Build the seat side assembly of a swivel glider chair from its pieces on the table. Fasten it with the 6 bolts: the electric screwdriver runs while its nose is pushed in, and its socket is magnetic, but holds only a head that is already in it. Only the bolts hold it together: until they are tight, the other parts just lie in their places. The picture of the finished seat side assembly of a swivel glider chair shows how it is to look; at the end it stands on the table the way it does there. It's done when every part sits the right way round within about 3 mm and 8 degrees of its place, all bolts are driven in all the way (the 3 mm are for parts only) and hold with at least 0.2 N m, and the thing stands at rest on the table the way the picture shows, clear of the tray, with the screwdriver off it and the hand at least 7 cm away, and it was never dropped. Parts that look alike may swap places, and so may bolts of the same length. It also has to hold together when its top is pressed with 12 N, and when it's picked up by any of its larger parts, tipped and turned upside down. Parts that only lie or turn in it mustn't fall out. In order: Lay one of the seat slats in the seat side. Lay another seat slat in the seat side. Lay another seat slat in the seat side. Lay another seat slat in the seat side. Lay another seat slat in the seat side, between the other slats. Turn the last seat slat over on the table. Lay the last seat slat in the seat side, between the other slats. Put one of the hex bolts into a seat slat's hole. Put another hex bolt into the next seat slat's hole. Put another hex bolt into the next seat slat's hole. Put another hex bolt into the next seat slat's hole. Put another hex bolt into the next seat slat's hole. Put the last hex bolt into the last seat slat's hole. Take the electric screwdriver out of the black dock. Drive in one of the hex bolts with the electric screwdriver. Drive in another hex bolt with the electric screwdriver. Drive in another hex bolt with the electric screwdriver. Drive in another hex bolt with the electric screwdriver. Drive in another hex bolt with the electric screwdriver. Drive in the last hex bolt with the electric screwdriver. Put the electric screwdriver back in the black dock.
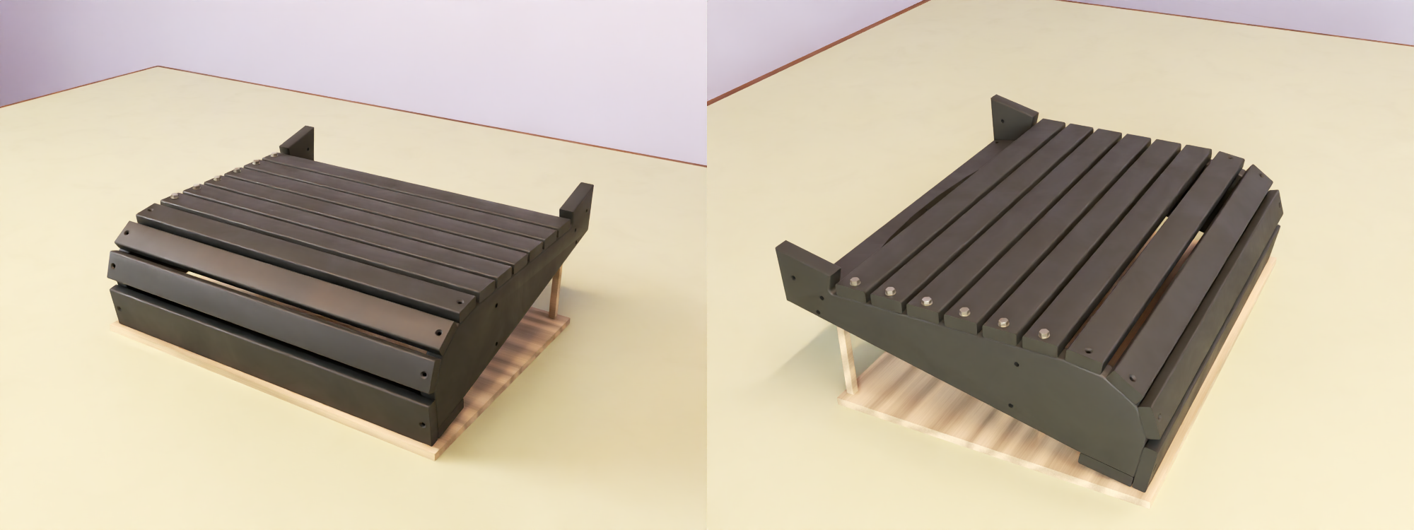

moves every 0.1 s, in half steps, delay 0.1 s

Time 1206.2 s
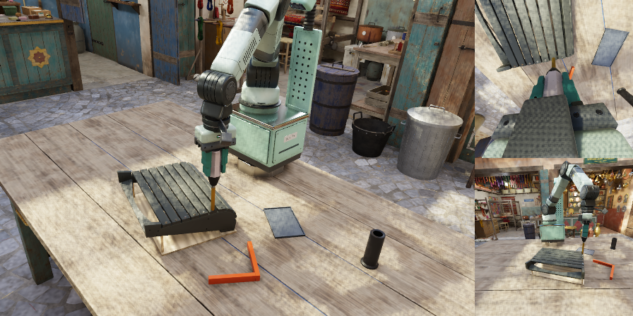C527 R491621461499600503588500548034e524516518

hold
hold
hold
hold
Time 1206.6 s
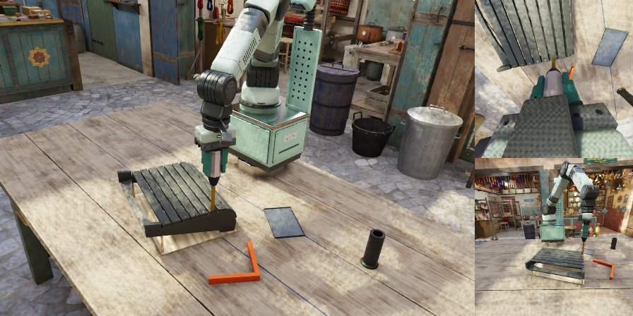C527 R491621461499600503588500548034e524516518

hold
hold
hold
hold
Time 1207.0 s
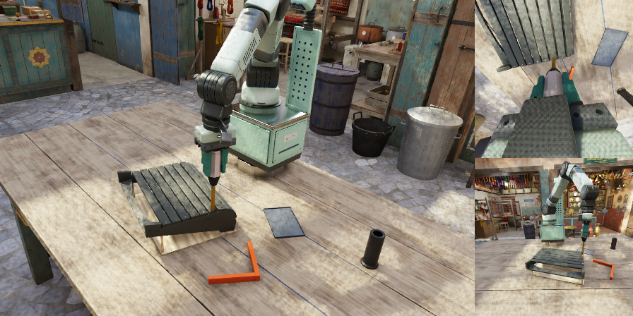C527 R491621461499600503588500548034e524516518

hold
hold
hold
hold
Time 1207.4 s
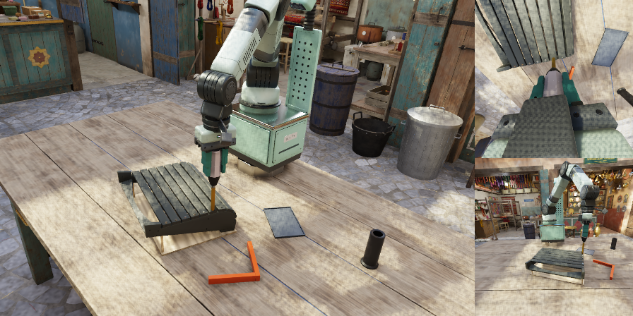C527 R491621461499600503588500548034e524516518

hold
hold
hold
hold
